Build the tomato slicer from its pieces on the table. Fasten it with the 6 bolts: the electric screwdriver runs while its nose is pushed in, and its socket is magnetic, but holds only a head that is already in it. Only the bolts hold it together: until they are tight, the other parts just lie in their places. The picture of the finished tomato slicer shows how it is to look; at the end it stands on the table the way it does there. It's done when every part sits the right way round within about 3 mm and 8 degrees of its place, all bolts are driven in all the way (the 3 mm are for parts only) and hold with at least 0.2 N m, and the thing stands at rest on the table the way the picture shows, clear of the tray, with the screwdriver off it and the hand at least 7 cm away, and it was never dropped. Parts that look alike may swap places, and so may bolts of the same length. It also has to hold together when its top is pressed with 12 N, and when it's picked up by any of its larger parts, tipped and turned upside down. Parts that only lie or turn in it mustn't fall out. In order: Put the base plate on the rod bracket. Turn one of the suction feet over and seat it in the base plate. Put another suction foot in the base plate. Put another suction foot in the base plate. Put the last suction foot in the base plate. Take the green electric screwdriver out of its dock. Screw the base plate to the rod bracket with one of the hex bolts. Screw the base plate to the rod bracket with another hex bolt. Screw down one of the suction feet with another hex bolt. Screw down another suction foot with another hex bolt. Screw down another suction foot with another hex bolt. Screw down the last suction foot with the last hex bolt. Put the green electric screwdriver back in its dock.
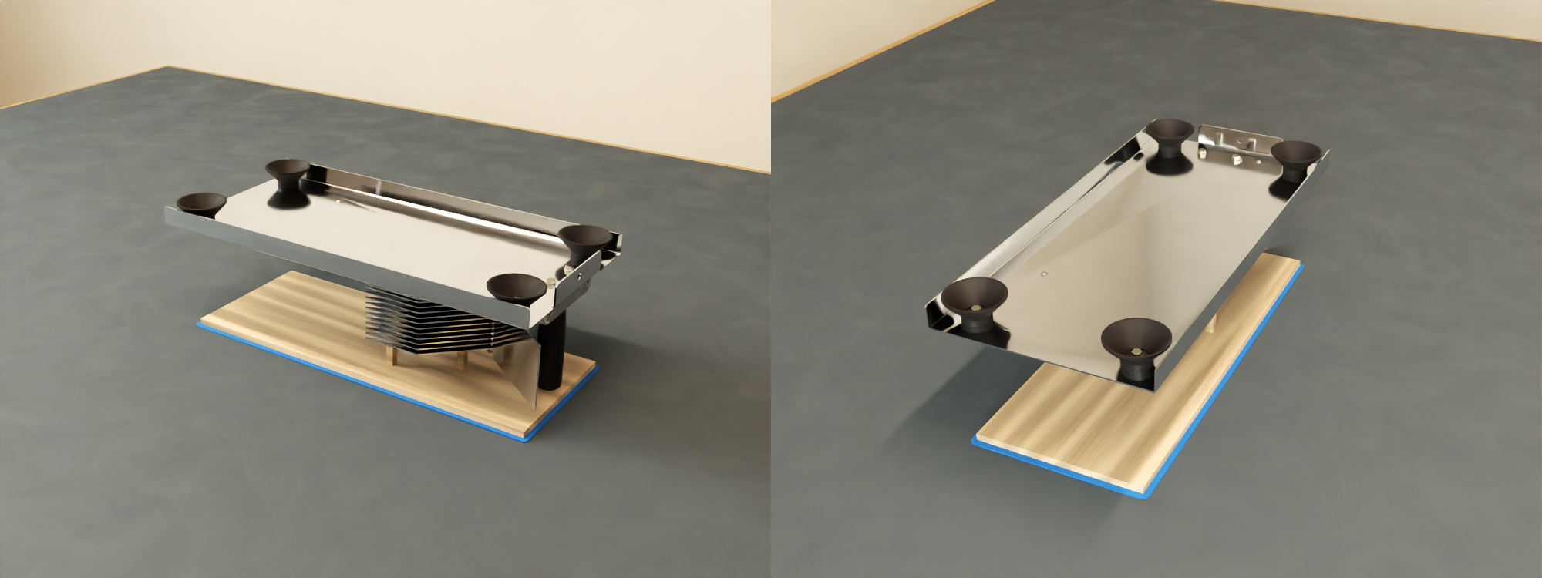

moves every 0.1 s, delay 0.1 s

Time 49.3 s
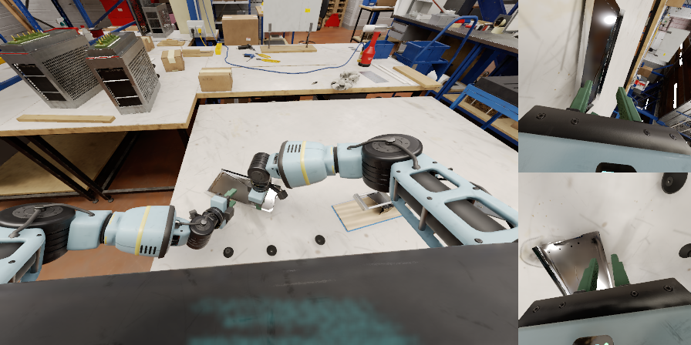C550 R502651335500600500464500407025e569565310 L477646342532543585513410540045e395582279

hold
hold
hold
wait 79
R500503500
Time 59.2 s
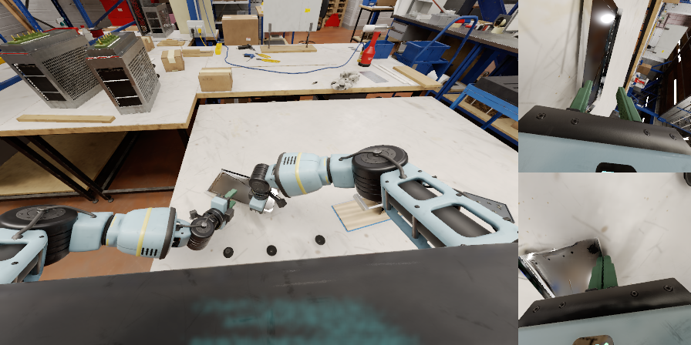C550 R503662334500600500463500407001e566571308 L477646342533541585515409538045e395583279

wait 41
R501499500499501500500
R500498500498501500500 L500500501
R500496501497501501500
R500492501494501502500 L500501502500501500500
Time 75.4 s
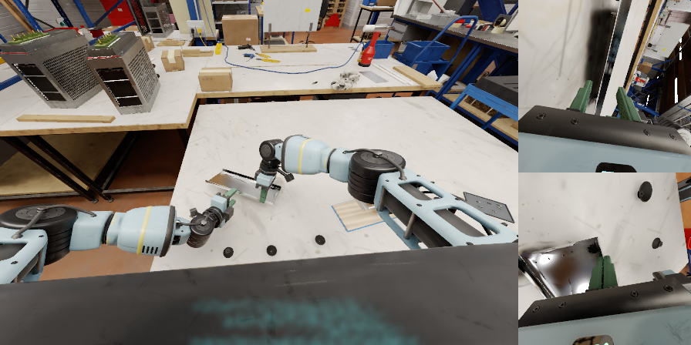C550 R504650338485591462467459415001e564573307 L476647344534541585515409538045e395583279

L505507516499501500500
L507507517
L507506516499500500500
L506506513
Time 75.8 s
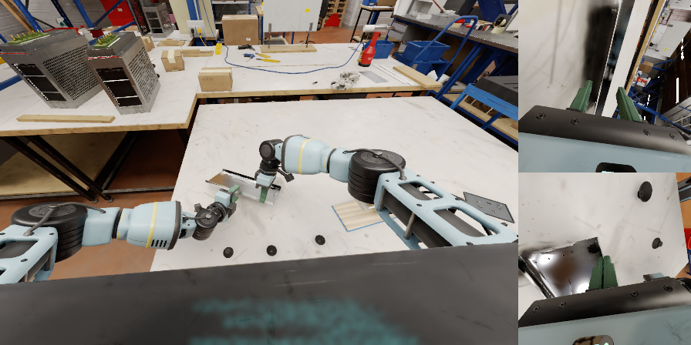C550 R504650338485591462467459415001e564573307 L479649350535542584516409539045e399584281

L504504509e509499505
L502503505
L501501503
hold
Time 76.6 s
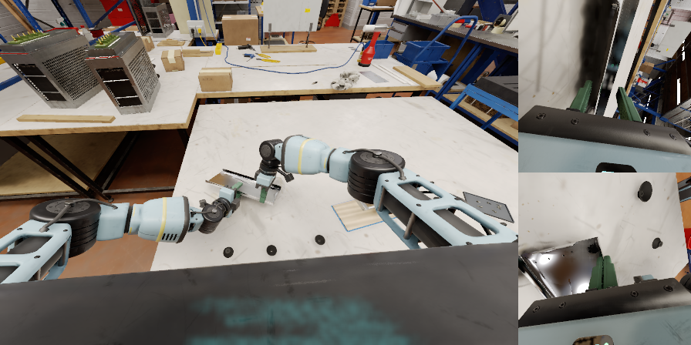C550 R504650338485591462467459415001e563573308 L481652355535542584516409539038e404585284

L500500500500500500469
hold
R500500500
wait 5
R500501500501500500525
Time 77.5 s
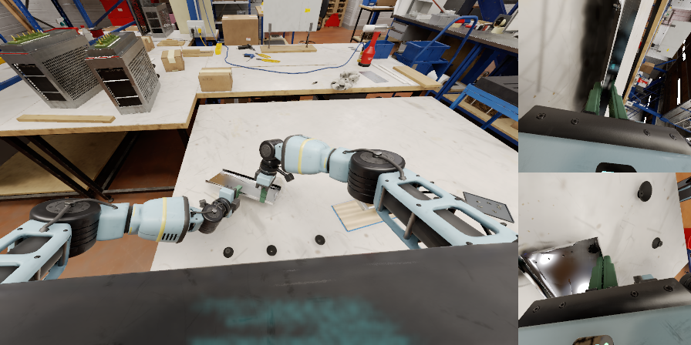C550 R504650338485591462467459415001e563573307 L481652355535543584516410540015e404585283

hold
hold
hold
hold
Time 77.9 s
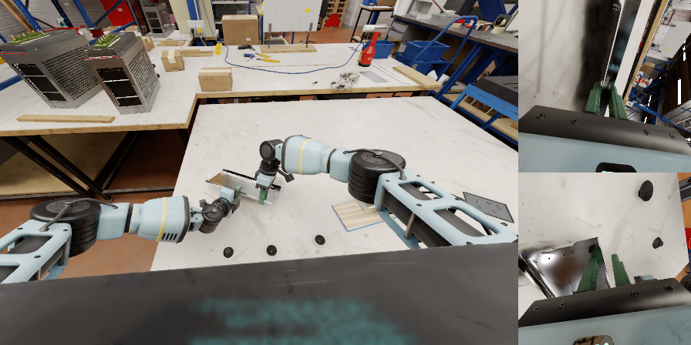C550 R504650338485591462467460415026e564573307 L481652355535543583516410540015e404585284

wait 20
R500499500
R501497501
R502494503
R502487505
R503480508
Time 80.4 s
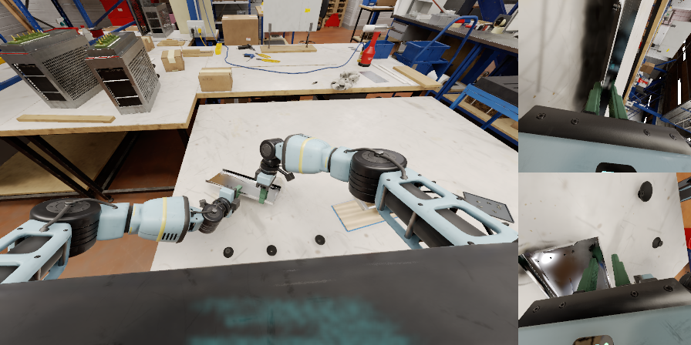C550 R504649339485591462467460415026e564572308 L481652355535543584516410540015e404585284

R505471512e503482506
R508465514
R513463516 L500498500
R518467515501500499500 L500496500
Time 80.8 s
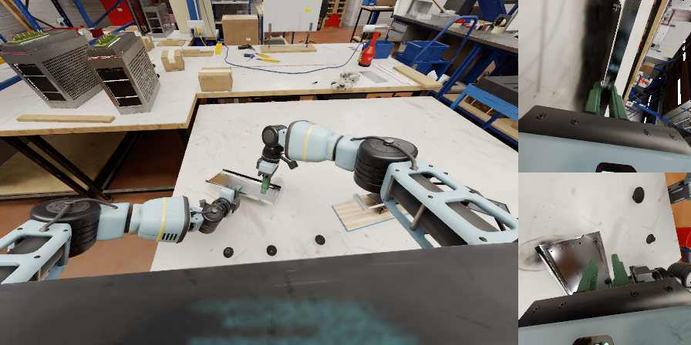C550 R507636344485592463467460415026e566565310 L481652355535543584516410540015e404585284

R526475510504500498500 L500493500
R535485503506500497500e538483499 L500488500502500499500
R545494499507500497500 L500481500503499499500
R550499496507500497500 L501475500504498499500
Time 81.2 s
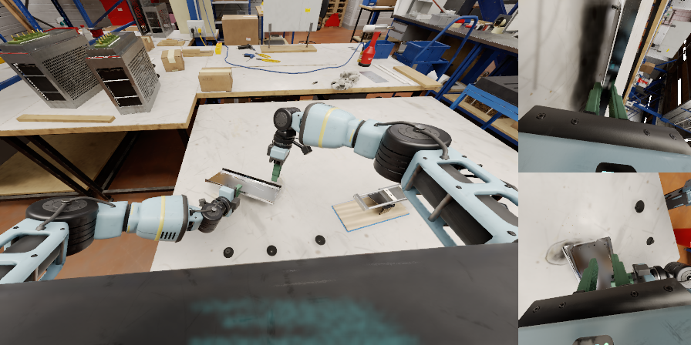C550 R521625348488594469465467412026e583556309 L481648355534542584515409539015e402582284

R550502496508500497500 L502470500505495499500
R548502497509500497500e543490484 L504467500507491498500e503494504
R549501496508500496500 L505465501509487497500
R551501496508500496500 L507467500511485497500
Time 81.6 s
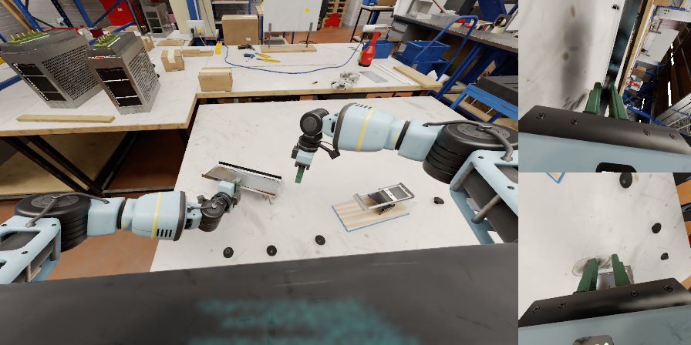C550 R540626347492598480464478409026e598554305 L481637355527537589511407535015e402580285

R552503497508500497500 L507470498512483497500
R550500498508500497500 L508468498513482498500
R545499498508500497500e530492478 L507468498514482499500e531510507
R538499497506500497500 L506470498513483500500
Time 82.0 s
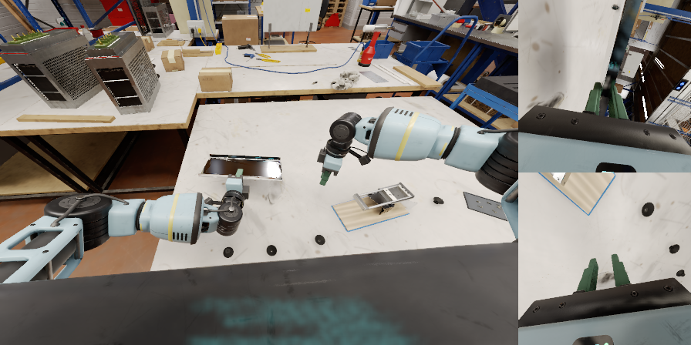C550 R565626346497600494463494407026e618550292 L484622355500518598500402518015e415586288

R526499497504500498500 L506473498512484501500
R516499498503500499500 L506477499510486501500
R507500499501500499500 L505484500507491501500
L503489500505495501500
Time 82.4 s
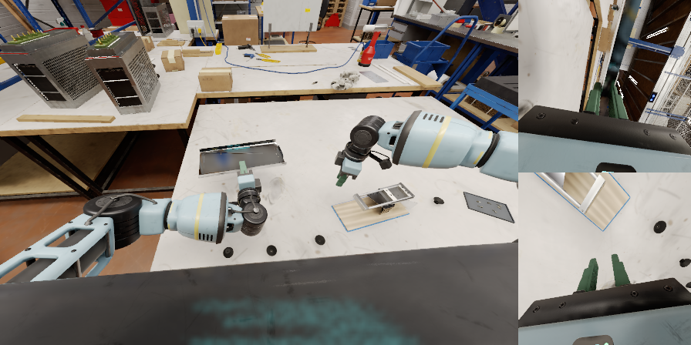C550 R575626344500600500463500407026e623549288 L486612354478505597499400504015e425588289

hold
L500498500
hold
R500499500
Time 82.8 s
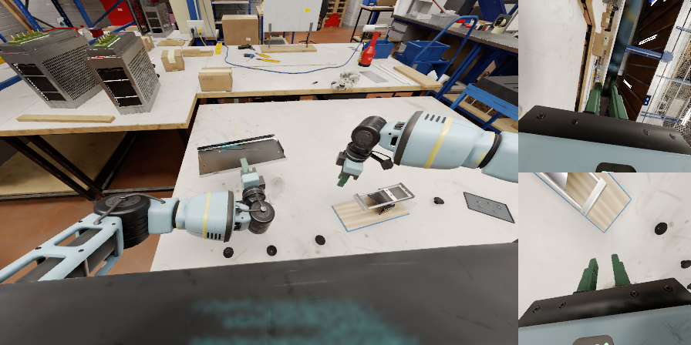C550 R575626344500600500463500407026e624549288 L487610354474501597500400501015e428588289

L501499500502500501500
B500499500
B500496500
B499493500
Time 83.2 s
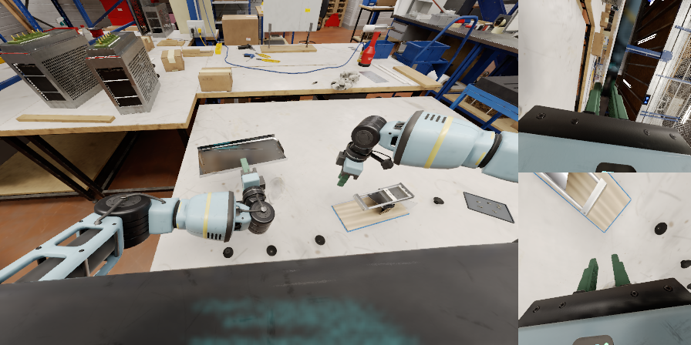C550 R575625344500600500463500407026e624549288 L488610354474500597500400500015e429588289

B498490500
B498488500
B498485500
B498482499
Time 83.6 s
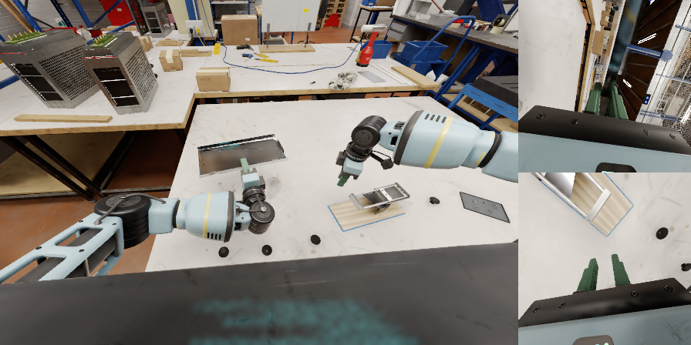C550 R575625344500600500463500407026e623549288 L487609354474500597500400500015e428588290

B498480499
B497478500
B496475500
B496472500
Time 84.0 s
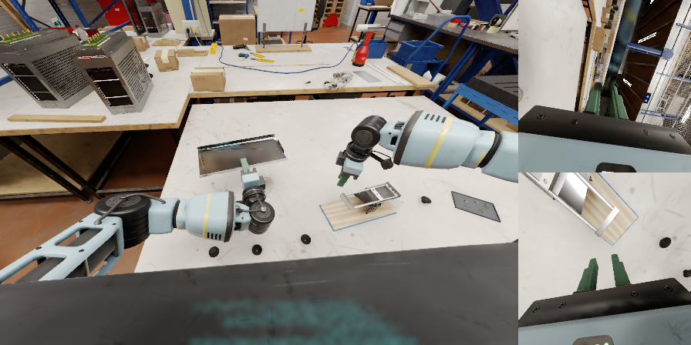C550 R575626344500600500463500407026e622549288 L488610354474500597500400500015e427588289

B496470500
B496469499
B496468499
B496466500
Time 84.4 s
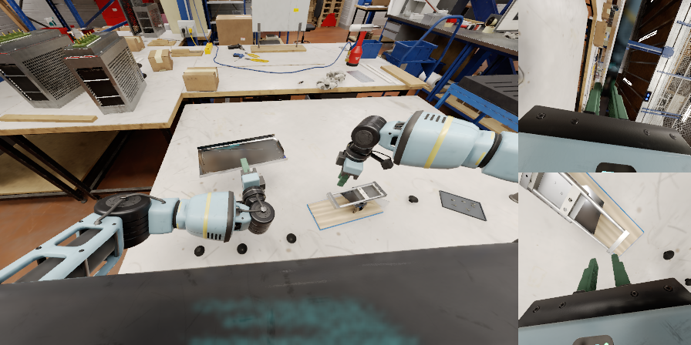C550 R575626344500600500463500407026e624549288 L487610354474500597500400500015e428588289

B496465500
B495463499
B495463499
B495462499
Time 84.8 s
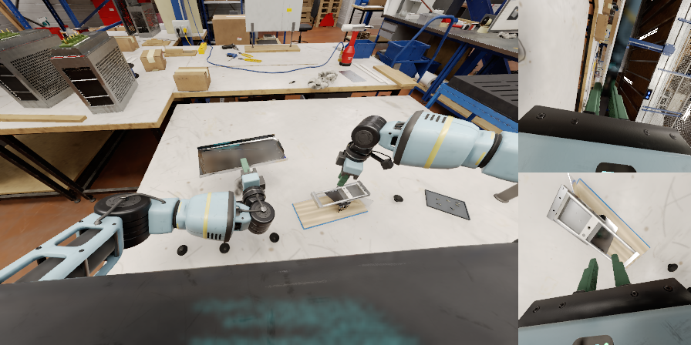C550 R575626344500600500463500407026e621549288 L487610354474500597500400500015e426588289

B495461500
B495461500
B495461499
B495462499
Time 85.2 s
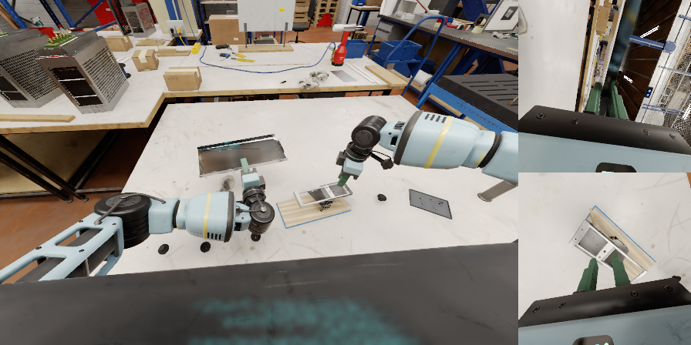C550 R575626344500600500463500407026e623549288 L487610354474500597500400500015e428588289

B495462500
B495462500
B495463499
B495464499
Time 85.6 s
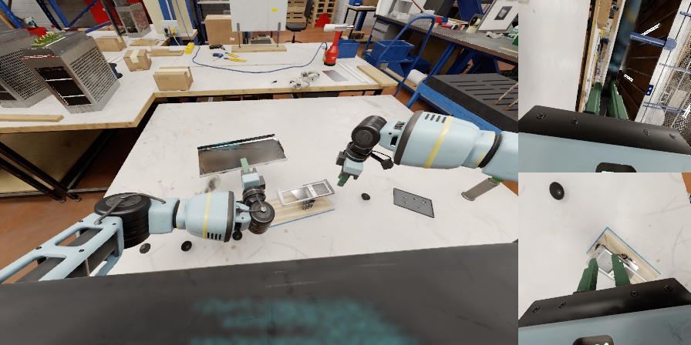C550 R575626344500600500463500407026e621549288 L487610354474500597500400500015e426588290

B495465500
B496467500
B496469499
B496470499
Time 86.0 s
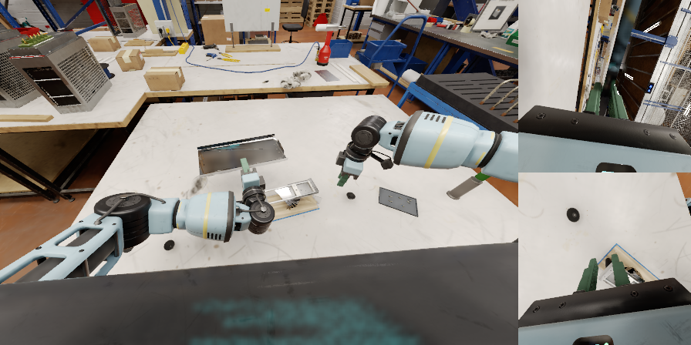C550 R575626344500600500463500407026e622549288 L487610354474500597500400500015e426588290

B496472500
B496474500
B497476500
B498478499
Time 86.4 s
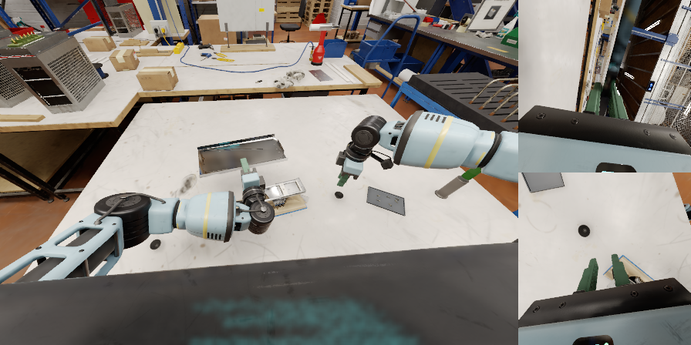C550 R575626344500600500463500407026e622549288 L487610354474500597500400500015e427588290

B498481499
B498484500
B498487500
B498489500
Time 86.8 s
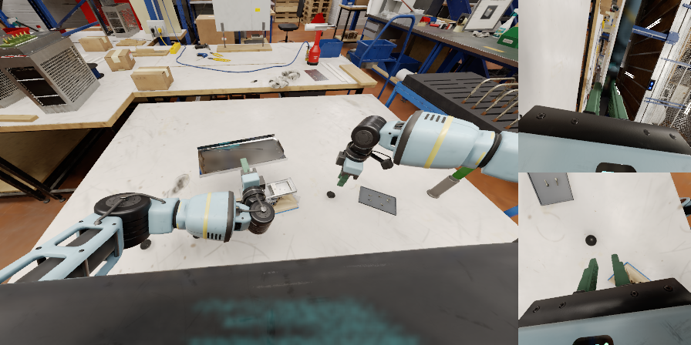C550 R575626344500600500463500407026e623549288 L487610354474500597500400500015e427588289

B499492500
B499495500
hold
hold
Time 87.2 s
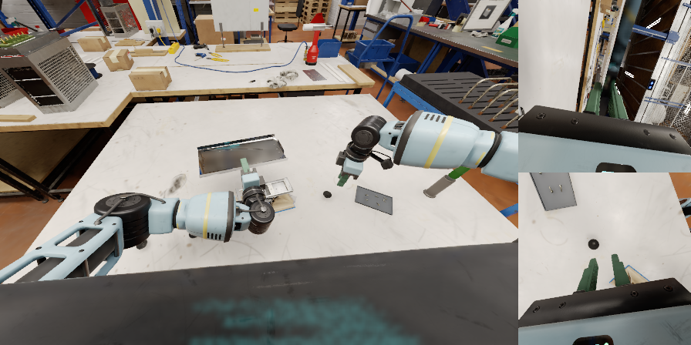C550 R575626344500600500463500407026e623549288 L487610354474500597500400500015e428588289

hold
hold
hold
hold
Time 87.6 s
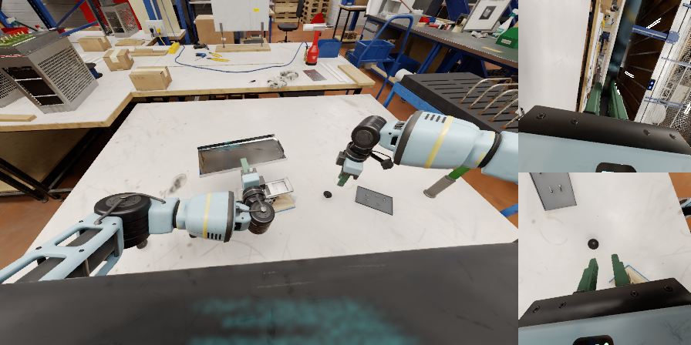C550 R575626344500600500463500407026e623549288 L487610354474500597500400500015e428588289

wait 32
L500500499
L502502497
L505505493
L510511487
